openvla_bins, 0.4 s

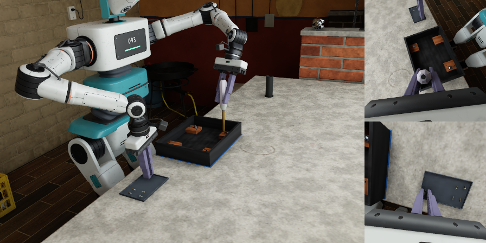R -117 177 1228, 11 87 48, -41 48 -77, 12. L 158 -86 1432, -24 97 5, -75 -21 63, 28. Base. Camera 637, -5 -93 -38

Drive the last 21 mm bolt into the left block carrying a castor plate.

128 129 128 128 128 128 12 128 128 128 128 128 128 0 128 128 128
